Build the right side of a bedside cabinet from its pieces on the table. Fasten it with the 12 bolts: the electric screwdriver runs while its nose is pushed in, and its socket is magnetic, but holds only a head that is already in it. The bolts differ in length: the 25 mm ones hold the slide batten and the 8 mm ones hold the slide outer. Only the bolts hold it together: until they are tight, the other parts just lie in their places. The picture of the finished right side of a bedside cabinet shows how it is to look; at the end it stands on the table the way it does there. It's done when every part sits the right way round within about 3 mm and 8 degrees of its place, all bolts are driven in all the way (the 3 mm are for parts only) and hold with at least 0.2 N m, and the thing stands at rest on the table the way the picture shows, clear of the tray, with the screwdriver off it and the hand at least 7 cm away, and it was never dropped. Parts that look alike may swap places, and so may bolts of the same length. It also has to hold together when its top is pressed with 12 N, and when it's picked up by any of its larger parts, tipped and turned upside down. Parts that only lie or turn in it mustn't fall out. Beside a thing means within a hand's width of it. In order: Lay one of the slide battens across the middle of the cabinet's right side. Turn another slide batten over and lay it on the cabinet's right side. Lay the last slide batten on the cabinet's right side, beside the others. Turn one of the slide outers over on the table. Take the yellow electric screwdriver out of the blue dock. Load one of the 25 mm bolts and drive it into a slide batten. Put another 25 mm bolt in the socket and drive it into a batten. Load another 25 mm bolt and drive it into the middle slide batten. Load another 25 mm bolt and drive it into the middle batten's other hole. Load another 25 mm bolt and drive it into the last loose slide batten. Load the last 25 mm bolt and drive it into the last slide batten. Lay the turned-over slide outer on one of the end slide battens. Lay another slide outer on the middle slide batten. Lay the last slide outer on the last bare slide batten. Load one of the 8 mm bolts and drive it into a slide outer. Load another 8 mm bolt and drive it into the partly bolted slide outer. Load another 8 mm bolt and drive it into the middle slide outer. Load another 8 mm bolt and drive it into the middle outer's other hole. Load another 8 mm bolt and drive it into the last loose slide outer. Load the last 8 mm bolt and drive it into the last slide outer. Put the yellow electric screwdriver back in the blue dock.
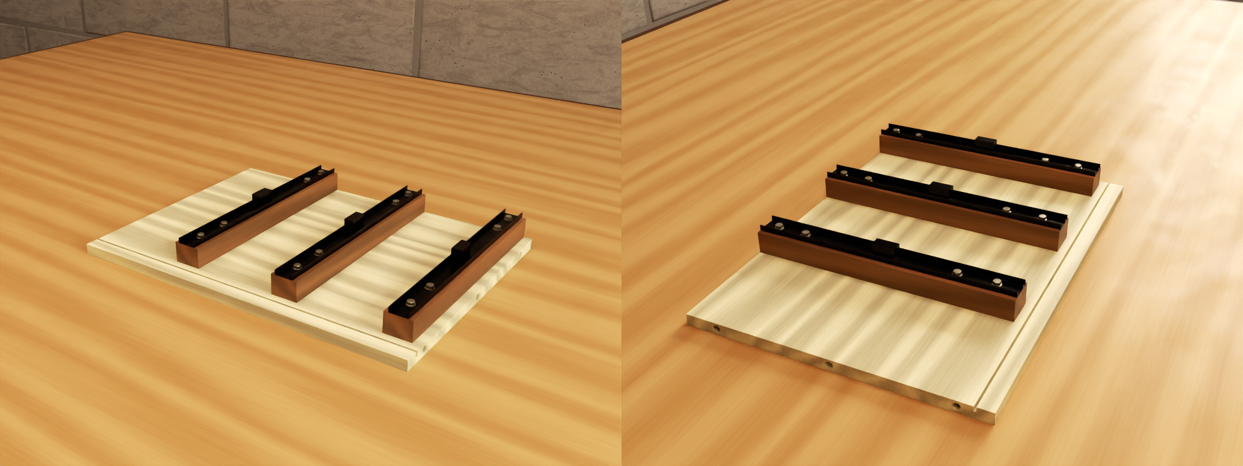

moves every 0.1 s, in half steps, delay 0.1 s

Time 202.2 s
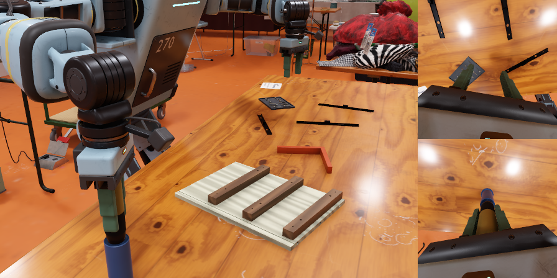C522 R459587381499600499493499400032e405520435 L570583606500600500430500428059e549525680

hold
hold
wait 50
R499498502 L499502502500496500460
R499486502 L497508510500490500460
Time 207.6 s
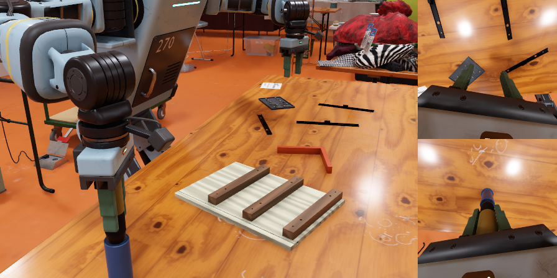C522 R459587381499600499493499400032e405520435 L570583606500600500430500428059e549525680

R499464502 L496518519500480500460
R499438502 L493530531500468500464
R500422500 L491540539500458500500
R501418498 L491548546500448500500
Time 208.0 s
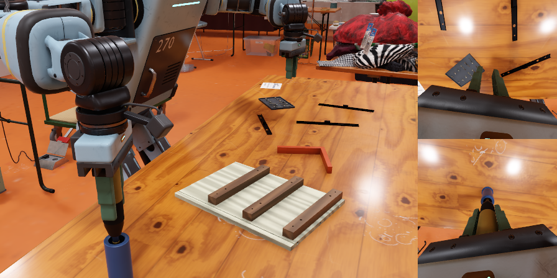C522 R459578381499600500493500400032e404519435 L569588611500600500445500416008e545526685

R501416498 L490554552500440500500
R501414498 L489556557500438500500
R509420508 L489556557500440500500
R527440528505496499500 L489554554500442500500
